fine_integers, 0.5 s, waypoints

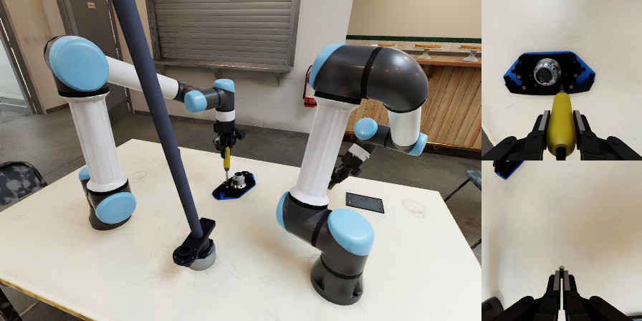R 472 -381 80, -36 48 -80, 73 -39 -56, 2. L 398 67 190, 1 -1 -100, -94 34 -1, 29. Camera -506 -309 682, 83 28 -48, 33 -94 1
47152,-38117,7997,-21914,-12022,1191,228,39789,6670,19030,-17940,25706,-199,2908

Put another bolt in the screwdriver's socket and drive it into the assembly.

47314,-30560,7609,-16459,-14656,-952,88,41223,1861,26978,-17933,25693,-262,1960
